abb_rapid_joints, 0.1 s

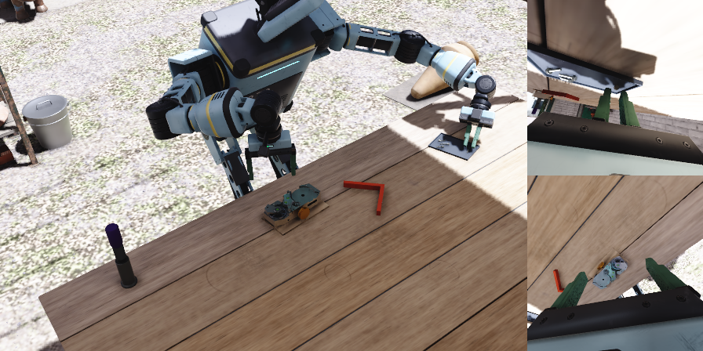R joints 137 47 -89 86 -80 103 71, 556 -302 267, 0 0 -100, -51 -86 0, 104. L joints 93 59 -74 48 138 -68 88, 608 473 26, 35 -68 -64, 89 47 0, 16. Torso joints 359. Base. Camera 1666 -995 1288, -67 40 -62, 57 82 -8
T_ROB_R: MoveAbsJ [136.5,46.8,-88.9,86.4,-79.7,103.5,71.4], vmax, fine, tool0;
T_ROB_R: g_MoveTo 103.7;
T_ROB_L: MoveAbsJ [92.8,58.9,-74.3,47.7,137.8,-68.3,87.6], vmax, fine, tool0;
T_ROB_L: g_MoveTo 15.9;
Set_torso [358.6];
Set_base [0.0,0.0,0.0];

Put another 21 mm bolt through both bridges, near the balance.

T_ROB_L: MoveAbsJ [92.5,58.4,-74.2,46.9,137.6,-68.6,86.7], vmax, fine, tool0;
